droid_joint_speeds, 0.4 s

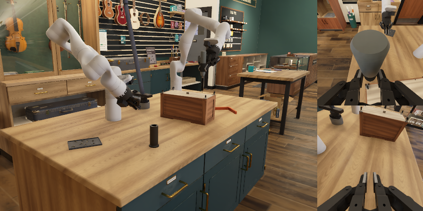R joints -78 58 -58 91 5 79 129, 390 -467 168, -6 75 -65, 97 21 15, 13. L joints 24 28 7 83 -58 64 -83, 530 -66 339, 1 -76 -65, -100 -1 -1, 30. Camera 1226 -1304 464, -62 75 -24, 77 64 1

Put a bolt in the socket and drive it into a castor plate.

[-0.21, -0.25, 0.06, 0.18, 0.48, -0.27, 0.27, 0.88, -0.07, 0.07, -0.02, 0.03, -0.03, 0.01, 0.15, 1.00]
